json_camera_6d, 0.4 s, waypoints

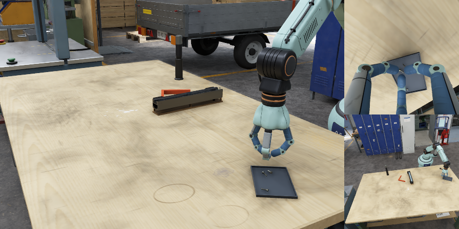R 256 112 989, 1 94 34, 59 27 -76, 13, tips 0 -15 132, 12 7 132, -12 7 132. Base. Camera 489, -1 -94 -34
{"arm": {"position": [0.256, 0.112, 0.989], "rotation": [0.805, -0.208, 0.555, 0.593, 0.271, -0.758], "gripper": 0.013, "thumb": [0.000, -0.015, 0.132], "index": [0.012, 0.007, 0.132], "middle": [-0.012, 0.007, 0.132]}, "base": [0.000, 0.000, 0.000]}

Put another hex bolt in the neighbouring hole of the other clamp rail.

{"arm": {"position": [0.260, 0.133, 0.959], "rotation": [0.498, -0.295, 0.816, 0.867, 0.164, -0.470], "gripper": 0.013, "thumb": [0.000, -0.015, 0.132], "index": [0.013, 0.008, 0.132], "middle": [-0.012, 0.007, 0.132]}, "base": [0.000, 0.000, 0.000]}
